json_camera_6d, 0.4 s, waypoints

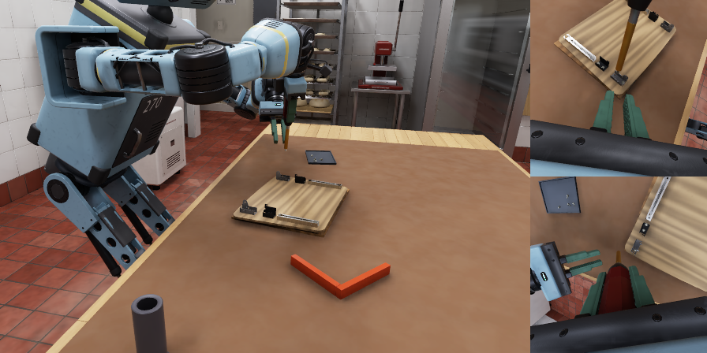R 64 -171 1077, -4 75 66, 19 65 -74, 30. L 46 -114 1201, 8 92 -38, -99 3 -12, 16. Base. Camera 426, 2 -94 -35
{"right": {"position": [0.064, -0.171, 1.077], "rotation": [0.981, -0.097, 0.171, 0.192, 0.649, -0.736], "gripper": 0.030}, "left": {"position": [0.046, -0.114, 1.201], "rotation": [0.103, -0.387, -0.916, -0.992, 0.031, -0.124], "gripper": 0.016}, "base": [0.000, 0.000, 0.000]}

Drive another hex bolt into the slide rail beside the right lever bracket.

{"right": {"position": [0.099, -0.155, 1.076], "rotation": [1.000, 0.020, -0.016, -0.024, 0.506, -0.862], "gripper": 0.000}, "left": {"position": [0.082, -0.130, 1.260], "rotation": [0.184, -0.180, -0.966, -0.982, 0.019, -0.190], "gripper": 0.016}, "base": [0.000, 0.000, 0.000]}
